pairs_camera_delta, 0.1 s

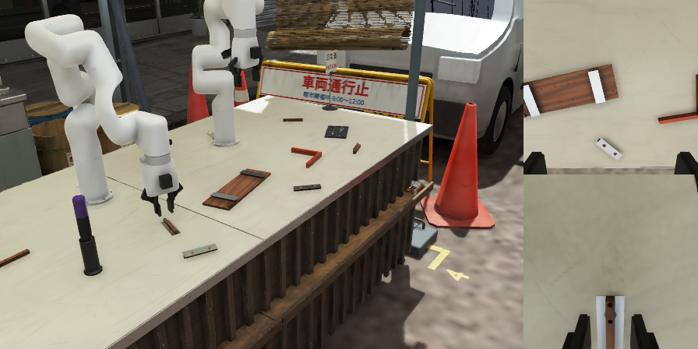R -299 96 1516, 3 91 41, 85 -24 46, 31. L -51 -329 1731, 3 91 41, 63 -34 70, 89. Camera 757, -3 -91 -41

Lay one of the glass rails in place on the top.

R: position x=+1 y=+2 z=+0
